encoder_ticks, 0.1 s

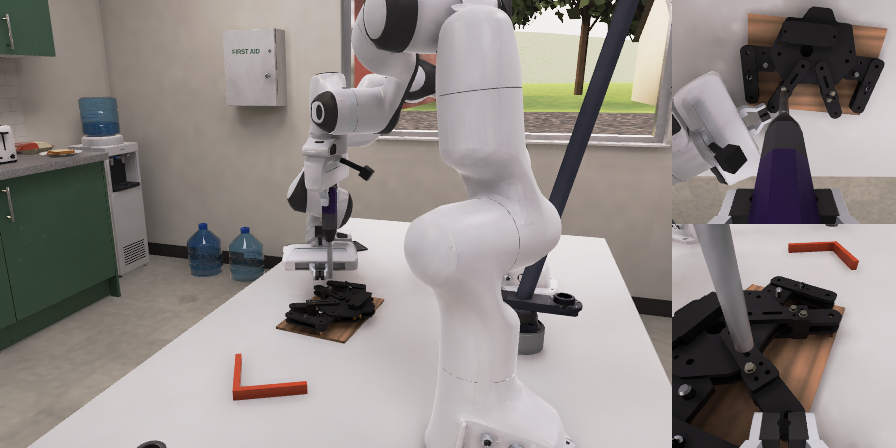R joints 2 37 9 123 70 68 23, 493 -104 58, -31 87 -37, 94 34 0, 5. L joints 35 8 13 118 -3 54 49, 449 -62 273, 1 0 -100, 0 100 0, 34. Camera 17 1080 545, 33 -91 -26, -94 -34 -1
2076,2464,2154,3451,2850,2822,2306,5,2446,2140,2193,3386,2019,2667,2608,34

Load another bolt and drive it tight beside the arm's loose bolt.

2070,2409,2148,3473,2826,2832,2304,7,2446,2131,2195,3374,2022,2687,2607,24
